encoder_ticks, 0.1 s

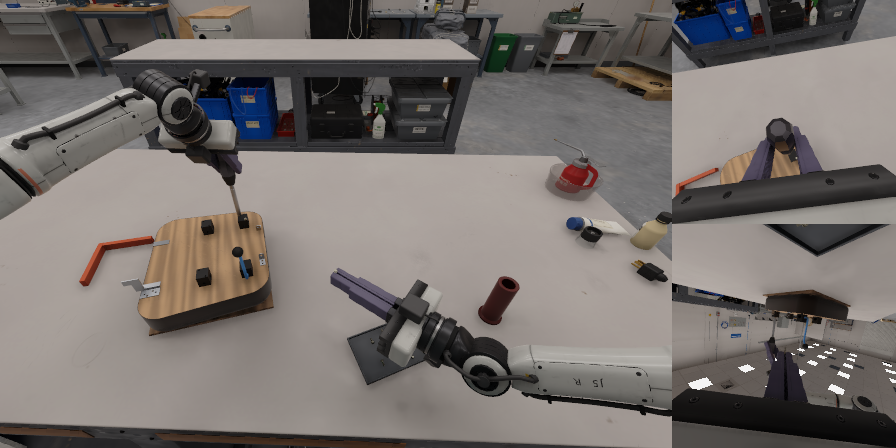R joints 62 44 -108 104 -90 -34 -28, 496 8 155, 57 82 0, -82 57 0, 2. L joints 85 32 -78 60 63 -63 31, 754 271 229, 60 0 -80, 0 -100 -1, 31. Torso joints 365. Base. Camera 156 3 582, 75 2 -66, 3 -100 0
2751,2551,814,3237,1020,1663,1727,2,3013,2413,1162,2735,2767,1330,2396,31,365,0,0,2048

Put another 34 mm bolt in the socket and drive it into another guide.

2751,2551,814,3236,1019,1663,1728,0,3032,2415,1173,2750,2793,1293,2366,21,365,0,0,2048
